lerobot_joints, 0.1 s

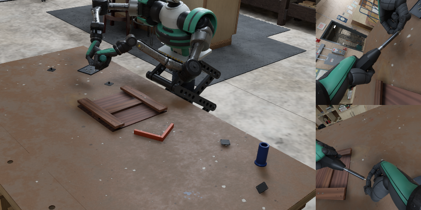R joints 106 46 -94 104 81 -46 100, 582 -10 862, -13 77 -62, 88 -20 -44, 0, tips 17 40 106, 19 52 107, 7 45 64, -10 43 57, -21 41 52. L joints 66 30 -35 97 45 -66 -23, 685 119 896, 49 12 -86, -56 80 -21, 0, tips 37 -65 101, 20 -35 73, 5 -33 72, -9 -28 69, -21 -27 68. Torso joints 140. Base. Camera 1719 1680 1714, -60 -65 -47, -75 65 5
{"right_j1.pos": 105.6, "right_j2.pos": 45.9, "right_j3.pos": -94.1, "right_j4.pos": 104.0, "right_j5.pos": 81.4, "right_j6.pos": -46.2, "right_j7.pos": 99.9, "right_grip.pos": 0, "right_thumb_x.pos": 17.1, "right_thumb_y.pos": 39.5, "right_thumb_z.pos": 105.8, "right_index_x.pos": 19.2, "right_index_y.pos": 52.3, "right_index_z.pos": 107.4, "right_middle_x.pos": 6.7, "right_middle_y.pos": 44.5, "right_middle_z.pos": 64.3, "right_ring_x.pos": -10.2, "right_ring_y.pos": 42.5, "right_ring_z.pos": 57.4, "right_little_x.pos": -21.5, "right_little_y.pos": 41.0, "right_little_z.pos": 52.3, "left_j1.pos": 65.8, "left_j2.pos": 30.3, "left_j3.pos": -34.6, "left_j4.pos": 96.7, "left_j5.pos": 44.6, "left_j6.pos": -66.3, "left_j7.pos": -22.8, "left_grip.pos": 0, "left_thumb_x.pos": 36.8, "left_thumb_y.pos": -65.3, "left_thumb_z.pos": 101.4, "left_index_x.pos": 19.5, "left_index_y.pos": -34.6, "left_index_z.pos": 72.7, "left_middle_x.pos": 5.5, "left_middle_y.pos": -33.3, "left_middle_z.pos": 72.2, "left_ring_x.pos": -8.6, "left_ring_y.pos": -28.4, "left_ring_z.pos": 69.5, "left_little_x.pos": -21.0, "left_little_y.pos": -27.4, "left_little_z.pos": 68.2, "t1.pos": 140.0, "forward.pos": 0.0, "left.pos": 0.0, "turn_left.pos": 0.0}

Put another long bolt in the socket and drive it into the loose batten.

{"right_j1.pos": 105.7, "right_j2.pos": 45.8, "right_j3.pos": -94.1, "right_j4.pos": 104.1, "right_j5.pos": 81.1, "right_j6.pos": -46.2, "right_j7.pos": 100.3, "right_grip.pos": 0, "right_thumb_x.pos": 16.9, "right_thumb_y.pos": 41.8, "right_thumb_z.pos": 104.9, "right_index_x.pos": 19.5, "right_index_y.pos": 48.9, "right_index_z.pos": 105.4, "right_middle_x.pos": 6.6, "right_middle_y.pos": 44.1, "right_middle_z.pos": 64.7, "right_ring_x.pos": -10.3, "right_ring_y.pos": 42.8, "right_ring_z.pos": 57.3, "right_little_x.pos": -20.7, "right_little_y.pos": 40.9, "right_little_z.pos": 52.5, "left_j1.pos": 65.9, "left_j2.pos": 30.3, "left_j3.pos": -34.6, "left_j4.pos": 96.7, "left_j5.pos": 44.9, "left_j6.pos": -66.6, "left_j7.pos": -22.7, "left_grip.pos": 0, "left_thumb_x.pos": 33.9, "left_thumb_y.pos": -70.8, "left_thumb_z.pos": 98.2, "left_index_x.pos": 21.5, "left_index_y.pos": -42.6, "left_index_z.pos": 52.7, "left_middle_x.pos": 5.4, "left_middle_y.pos": -42.4, "left_middle_z.pos": 54.2, "left_ring_x.pos": -9.9, "left_ring_y.pos": -41.3, "left_ring_z.pos": 48.4, "left_little_x.pos": -22.9, "left_little_y.pos": -38.5, "left_little_z.pos": 47.3, "t1.pos": 140.1, "forward.pos": 0.0, "left.pos": 0.0, "turn_left.pos": 0.0}
